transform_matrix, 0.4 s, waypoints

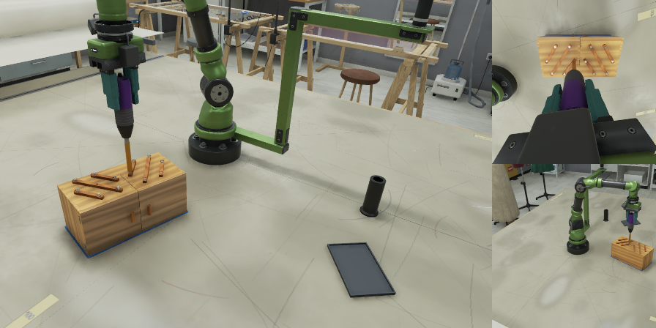R 381 32 1059, 1 2 -100, 100 -9 0, 37. Camera 879 607 1348, -75 -42 -51, -52 85 6
matrix: 0.092 0.996 0.006 0.381 0.996 -0.092 0.021 0.032 0.021 0.004 -1.000 1.059; gripper: 0.037

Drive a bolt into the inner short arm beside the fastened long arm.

matrix: 0.099 0.995 0.008 0.381 0.995 -0.099 0.019 0.036 0.020 0.006 -1.000 1.069; gripper: 0.027
